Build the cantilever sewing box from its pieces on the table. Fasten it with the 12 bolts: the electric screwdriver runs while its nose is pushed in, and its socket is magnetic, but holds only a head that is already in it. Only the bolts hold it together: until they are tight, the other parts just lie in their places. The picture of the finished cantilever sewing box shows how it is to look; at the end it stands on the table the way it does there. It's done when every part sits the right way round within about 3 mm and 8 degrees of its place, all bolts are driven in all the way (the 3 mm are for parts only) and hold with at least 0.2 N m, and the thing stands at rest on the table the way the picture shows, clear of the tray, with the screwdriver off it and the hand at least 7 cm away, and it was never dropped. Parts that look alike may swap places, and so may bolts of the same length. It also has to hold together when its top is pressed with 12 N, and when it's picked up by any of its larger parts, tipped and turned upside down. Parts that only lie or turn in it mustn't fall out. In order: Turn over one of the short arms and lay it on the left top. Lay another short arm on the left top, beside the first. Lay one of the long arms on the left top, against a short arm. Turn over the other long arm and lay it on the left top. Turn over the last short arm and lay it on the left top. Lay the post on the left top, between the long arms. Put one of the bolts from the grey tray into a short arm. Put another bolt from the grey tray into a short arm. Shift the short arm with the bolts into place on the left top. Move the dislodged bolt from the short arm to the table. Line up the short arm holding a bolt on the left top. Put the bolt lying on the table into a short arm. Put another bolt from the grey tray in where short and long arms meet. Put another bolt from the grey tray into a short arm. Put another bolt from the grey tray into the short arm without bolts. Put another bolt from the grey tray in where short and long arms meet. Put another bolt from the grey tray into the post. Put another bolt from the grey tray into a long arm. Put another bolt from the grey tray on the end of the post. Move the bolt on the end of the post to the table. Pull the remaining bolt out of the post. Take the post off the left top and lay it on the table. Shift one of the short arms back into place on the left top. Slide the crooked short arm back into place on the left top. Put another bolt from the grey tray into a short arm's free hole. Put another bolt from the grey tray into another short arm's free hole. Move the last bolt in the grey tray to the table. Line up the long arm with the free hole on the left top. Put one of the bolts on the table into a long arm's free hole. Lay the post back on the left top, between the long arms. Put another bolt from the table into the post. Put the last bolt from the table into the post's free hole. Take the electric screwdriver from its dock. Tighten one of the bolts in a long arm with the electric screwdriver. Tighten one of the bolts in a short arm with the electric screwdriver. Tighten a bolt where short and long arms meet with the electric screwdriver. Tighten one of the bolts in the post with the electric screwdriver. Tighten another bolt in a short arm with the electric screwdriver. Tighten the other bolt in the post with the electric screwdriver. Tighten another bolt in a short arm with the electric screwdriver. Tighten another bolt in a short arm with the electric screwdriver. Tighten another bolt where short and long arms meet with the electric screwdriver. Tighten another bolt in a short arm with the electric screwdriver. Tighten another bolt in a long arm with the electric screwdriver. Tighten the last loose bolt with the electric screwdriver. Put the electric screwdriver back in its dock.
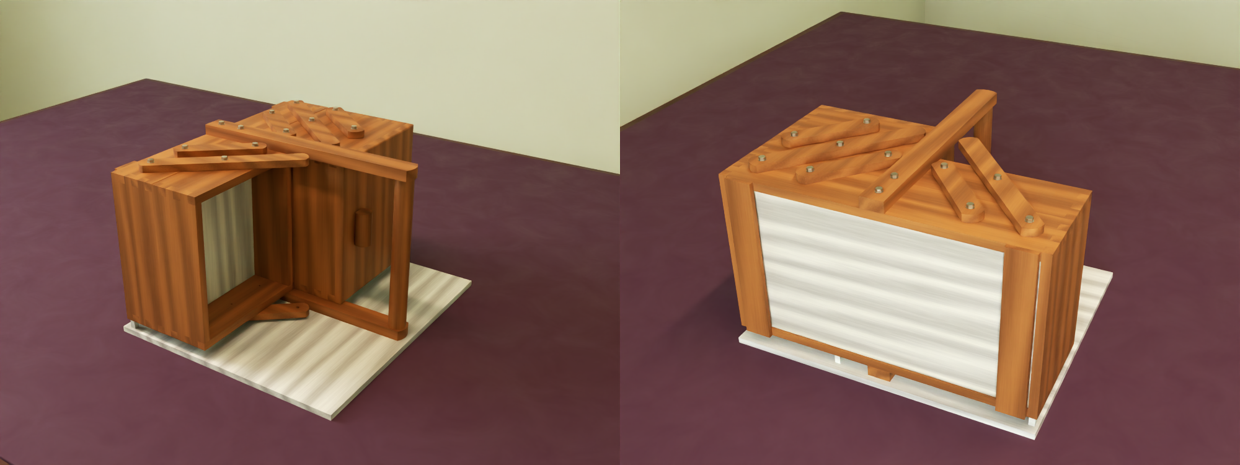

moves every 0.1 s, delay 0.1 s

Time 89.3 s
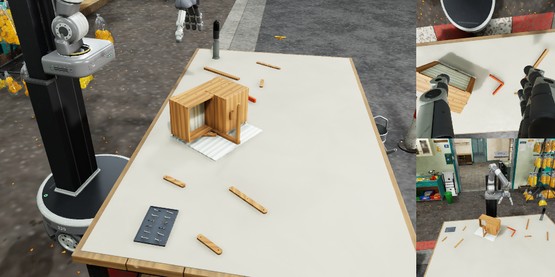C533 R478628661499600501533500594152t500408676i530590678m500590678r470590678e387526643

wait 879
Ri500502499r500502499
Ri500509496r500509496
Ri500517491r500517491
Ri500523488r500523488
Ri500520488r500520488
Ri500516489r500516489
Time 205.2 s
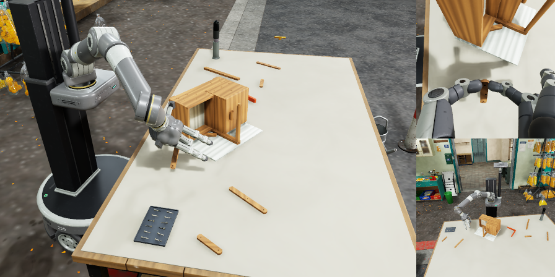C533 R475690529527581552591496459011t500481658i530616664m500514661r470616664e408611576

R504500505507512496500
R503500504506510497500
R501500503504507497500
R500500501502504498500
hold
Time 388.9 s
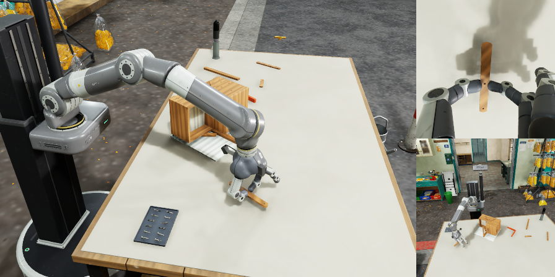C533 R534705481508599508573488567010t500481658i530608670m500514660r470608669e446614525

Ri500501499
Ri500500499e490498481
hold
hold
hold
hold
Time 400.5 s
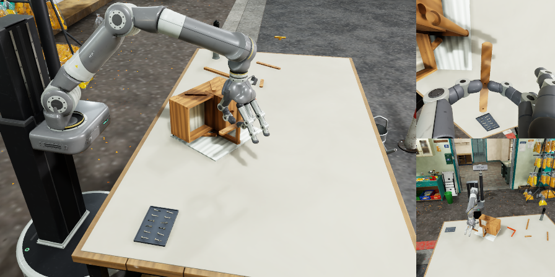C533 R527670531501600500569500428009t500481658i530608669m500514660r470608669e433587560

R497486520500517500500
R497487520500517501500
R497487520500517501500
R496487520500517500500
R496487520500517500500
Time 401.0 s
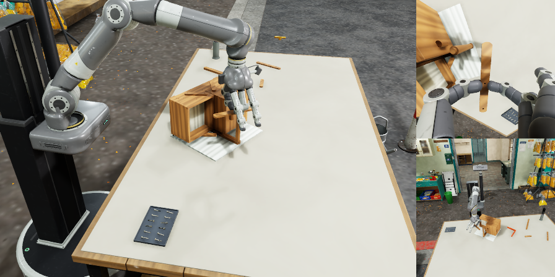C533 R525662542501600500541500409009t500481658i530608669m500514660r470608669e430585566

R497489520500517500500
R498491520500516500500
R497493520500516500500
R496496519500517500500
R496498519500517501500
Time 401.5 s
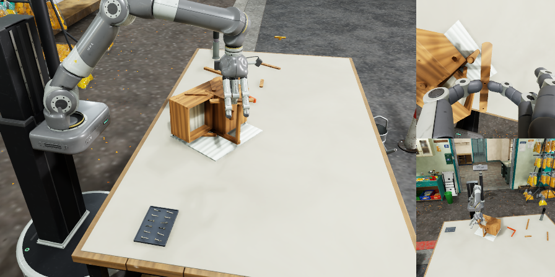C533 R523657553501600499509499400009t500481658i530608669m500514660r470608669e426583573

R497498519500517500500
R497498519499517500500
R496498520499517500500
R497499521499517500500
R497499520499517500500e497502517
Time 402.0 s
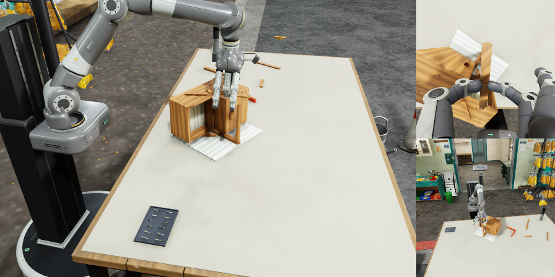C533 R521656564501600498475498403009t500481658i530608669m500514660r470608669e423582579

R497499520498516501500
R497499520498516501500
R497499520498517500500
R496498519498517500500
R497498519499517501500
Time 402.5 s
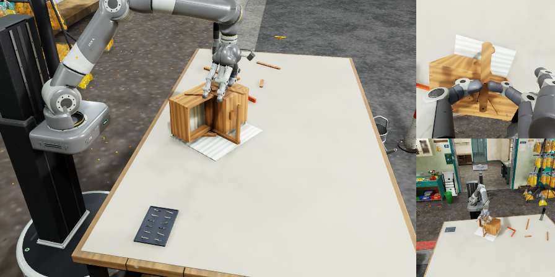C533 R519656575499600495444495417009t500481658i530608669m500514660r470608669e422583588

R498498519499517501500
R498498520499517501500
R496498521499517502500
R497498520499517502500
R498498519498517501500
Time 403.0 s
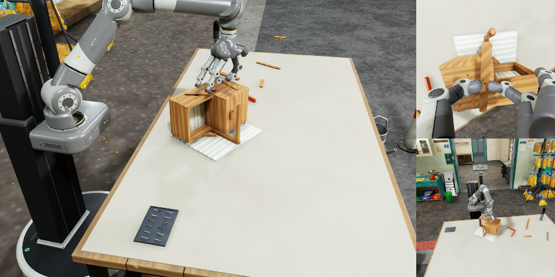C533 R517654586495600494420492441009t500481658i530608669m500514660r470608669e422586594

R497498521499516501500
R496498520499517502500
R497498519499517502500
R497499519499516501500
R497499517500514501500
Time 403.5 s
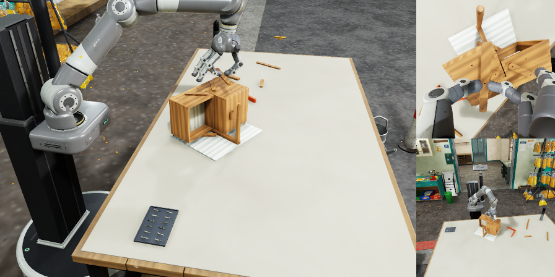C533 R516653598490599493405488471009t500481658i530608669m500514660r470608669e424591600

R497499514500512501500
R499499509500509501500
R499500506500506501500
hold
R499499501
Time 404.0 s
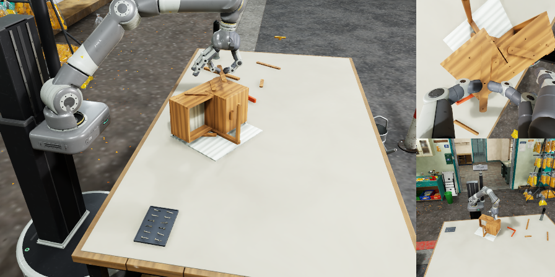C533 R514653604487599495402487489009t500481658i530608669m500514660r470608669e425594603

hold
hold
hold
R500500499500501500500
hold
hold
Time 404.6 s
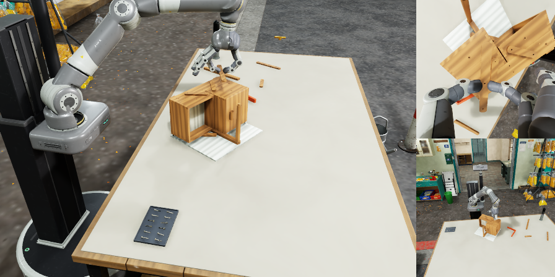C533 R514653604487599495401487489009t500481658i530608669m500514660r470608669e425594603

R500500500
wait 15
Rm500497499
hold
hold
Rm500496498
Rt500503498
hold
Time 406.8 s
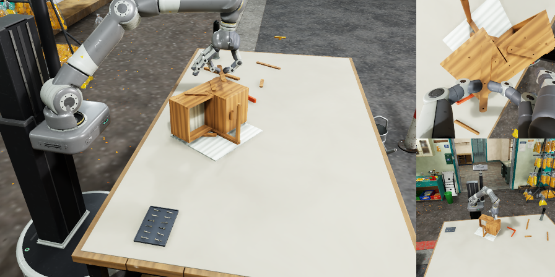C533 R514653604487599495401487489009t500481658i530608669m500514660r470608669e425594603

hold
Rt500503499
hold
hold
hold
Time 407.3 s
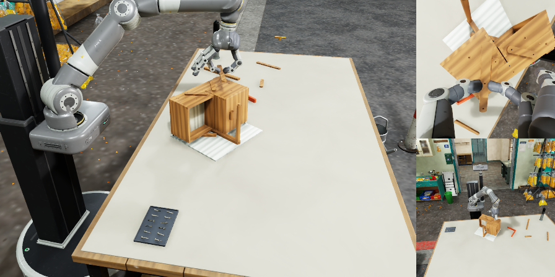C533 R514653604487599495401487489009t500482658i530608669m500514660r470608669e425594603

hold
hold
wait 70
R500505500
R500512499
R501517499
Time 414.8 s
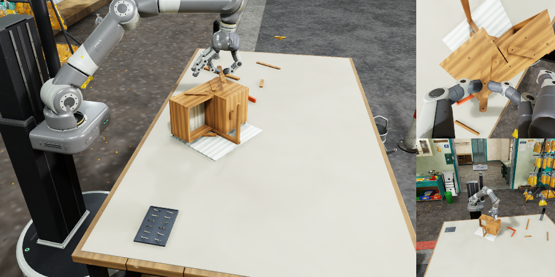C533 R514654604487599495401487489009t500482658i530608669m500514660r470608669e425594603

R501517499
R500515500500500501500
R499513499
R500512499
R500509500
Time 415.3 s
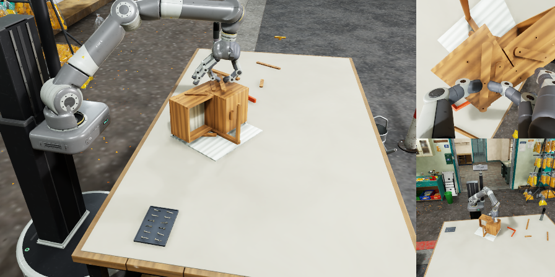C533 R515663603486599495402486489009t500482658i530608669m500514660r470608669e426596605

R500505500
hold
hold
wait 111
R500501499
R501502499
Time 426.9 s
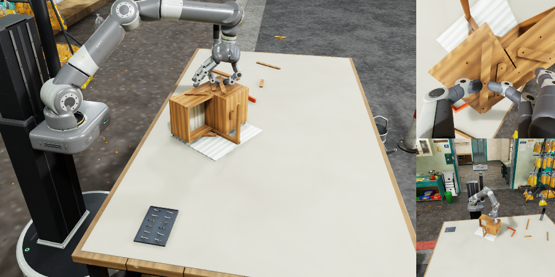C533 R515665603486599495402486489009t500482658i530608669m500514660r470608669e425596606

hold
R500500500
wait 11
R500502500
R500504500
R500503500
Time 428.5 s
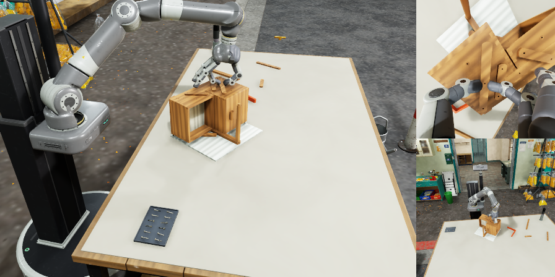C533 R515666603486599495402486489009t500482658i530608669m500514660r470608669e426596606

hold
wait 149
Rt500501499m500498499
Rt500500499m500499500
Rt500498500m500502500
Rt500497500m500503500
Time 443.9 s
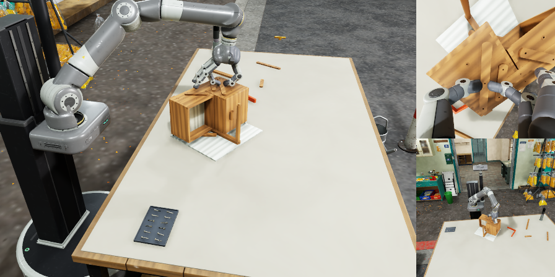C533 R515667603486599495402486489009t500482658i530608669m500514660r470608669e426596606

Rt500496500m500504500
hold
Rt500497500m500502500
Rt500500501i500508495m500502500r500507495
Rt500501500i500511493r500512492
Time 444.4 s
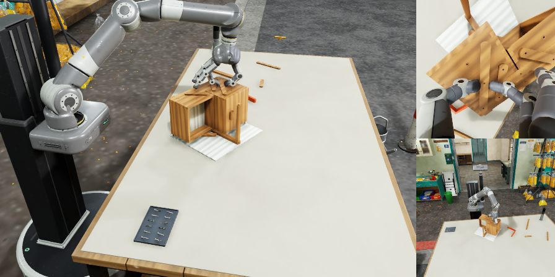C533 R515667603486599495402486489017t500478658i530608669m500518661r470608669e426597606

Ri500511492r500512492
R500498499i500509493r500510493
R500496499i500507495r500505496
R499493500i500505496r500503497
R497490500
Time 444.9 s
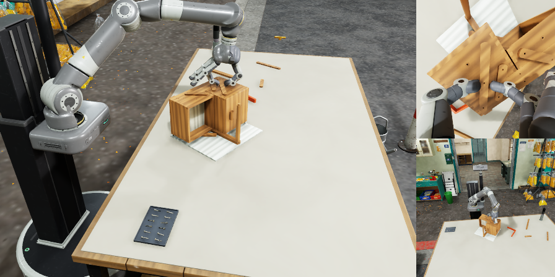C533 R515666603486599495402486489017t500478658i530622659m500519661r470622659e426596606

R493485499500500499500t500495500m500505499
R488480497501500498500
R481477495501500497500
R473475493501500497500m500502500
R467474492501500496500e459467488
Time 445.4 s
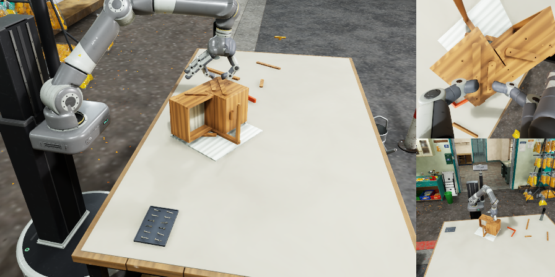C533 R510657602490599496401489489026t500474658i530624657m500523660r470624657e418589605

R465472490501500496500
R467474490501500496500
R471478492501500497500
R477483494500500498500
R485488495500500499500
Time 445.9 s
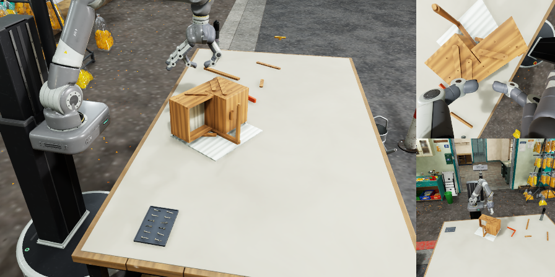C533 R492643597498600499401498489027t500474658i530624657m500524660r470624657e395572595

R491493498500500500500
hold
hold
hold
hold
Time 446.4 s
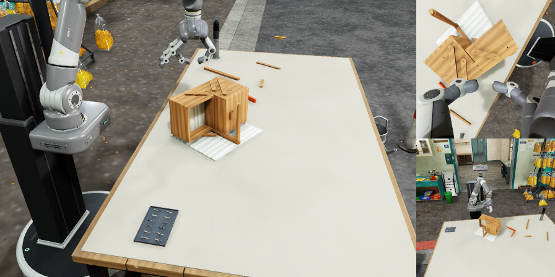C533 R487640596500600499401500489027t500474658i530624657m500524660r470624657e389569591

hold
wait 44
R500500499 B500500497
R500500496 B500500492
R502500491500502500500 B500500484
R503500487500503500500 B500500477
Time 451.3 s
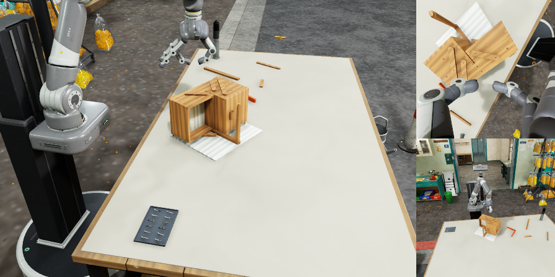C533 R488640594499600499401499490027t500474658i530624657m500524660r470624657e390569591

R503500485500503500500 B500500470
R502499485500503500500 B500500463
R502499485500503500500 B500500457
R501500486500503500500 B500500451
R500500487500503500500 B500500446
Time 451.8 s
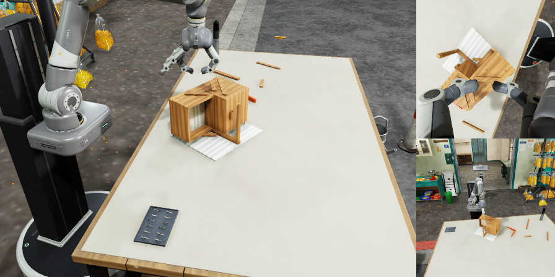C533 R491640569499600499400499508027t500474658i530624657m500524660r470624657e394569584

R500500487500502499500 B500500441
R499500488500502499500 B500500436
R498500489500502500500 B500500432
R498500490500502500500 B500500428
R498500492500502500500 B500500425
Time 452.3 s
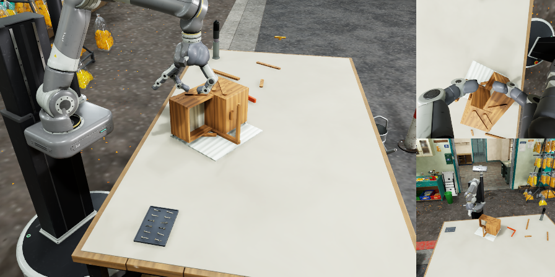C533 R487640530499600499407500536027t500474658i530624657m500524660r470624657e398569572

R497500493500502500500 B500500423
R497500494 B500500421
R498500495500501500500 B500500419
R498499496 B500500418
R498499497 B500500418
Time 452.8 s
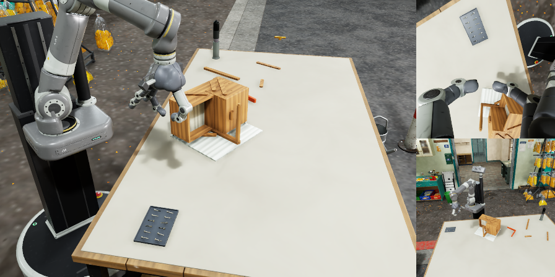C533 R468640487499600500424500564027t500474658i530624657m500524660r470624657e399569557

B500500419
R500500500 B500500420
R501500502 B500500422
R502500503 B500500424
R503500503 B500500426
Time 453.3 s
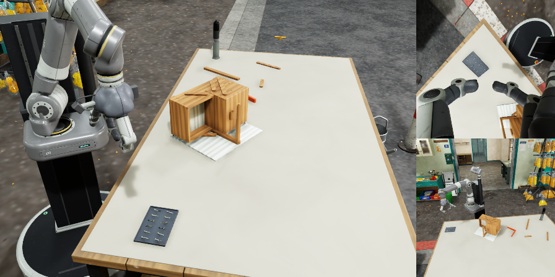C533 R438640455499600500447499585027t500474658i530624657m500524660r470624657e394569542

R504500503500499500500 B500500430
R506500503500498500500 B500500434
R507500504500498500500 B500500439
R508500505500498500500 B500500444
R509500505500498500500 B500500450
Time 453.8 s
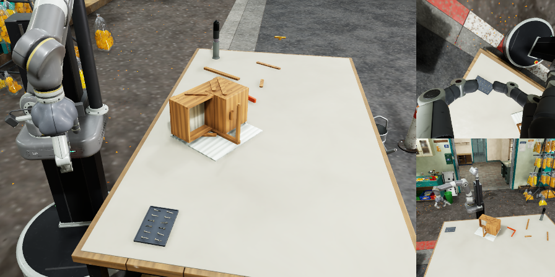C533 R409640437499600500469499595027t500474658i530624657m500524660r470624657e387569532

R511500505500498500500 B500500456
R512500505500498500500 B500500462
R512500505500497500500 B500500468
R512499504500497500500 B500500475
R513499504500497500500 B500500482
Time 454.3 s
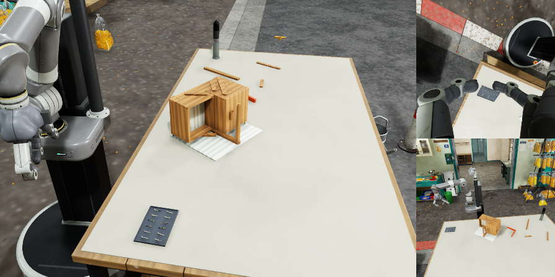C533 R394640431499600500481499598027t500474658i530624657m500524660r470624657e383569528

R514500505500497500500 B500500489
R514500505500497500500
R513500505500497500500
R511500504
R506500502500499500500
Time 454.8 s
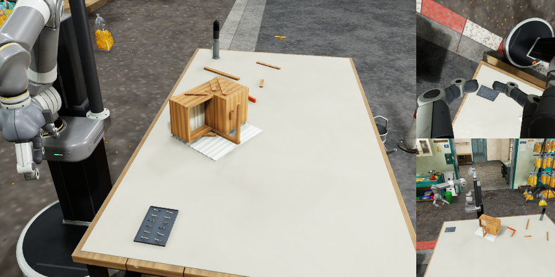C533 R397640432499600500479499598027t500474658i530624657m500524660r470624657e382569529

R502500501
hold
hold
hold
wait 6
B498500500
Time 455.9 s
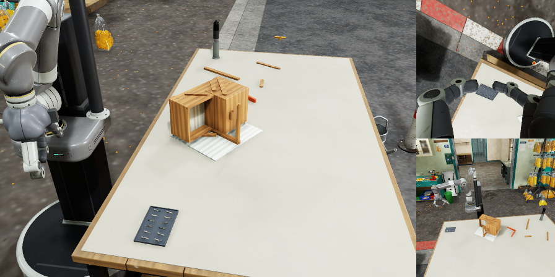C533 R398640432499600500478499598027t500474658i530624657m500524660r470624657e382569529

B493500499
B486500498
R499499501 B479500498
R498499500 B473500497
R498500500 B467500497
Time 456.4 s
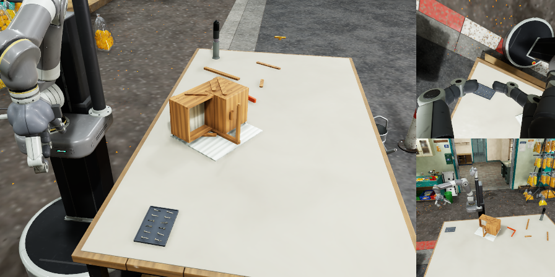C533 R399640439499600501478499598027t500474658i530624657m500524660r470624657e383569535

R498500500500501500500 B462500496
B456500495
R499499500 B451500495
R499499500 B446500495
R499500500 B442500493
